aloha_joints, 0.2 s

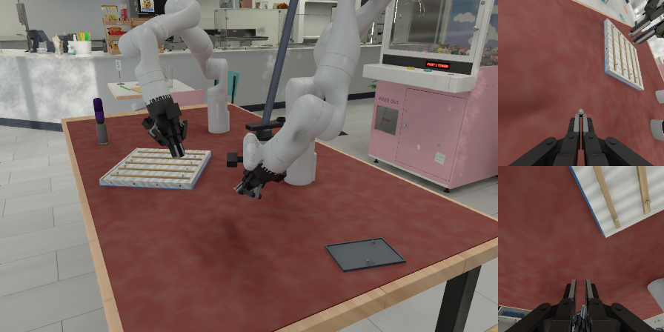R joints 50 57 6 48 -30 68 -102, 445 276 151, -18 38 -91, -90 -43 0, 12. L joints -78 47 -30 112 -15 55 82, 335 475 92, 18 -68 -72, -37 -72 59, 2. Camera 730 1251 489, -44 -82 -36, -88 47 0
[-1.369, 0.820, -0.520, 1.951, -0.268, 0.964, 1.430, 0.02, 0.875, 1.002, 0.110, 0.831, -0.531, 1.192, -1.782, 0.14]

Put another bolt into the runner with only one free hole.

[-1.427, 0.885, -0.644, 2.008, -0.299, 0.883, 1.623, 0.00, 0.874, 1.008, 0.106, 0.837, -0.536, 1.174, -1.775, 0.14]
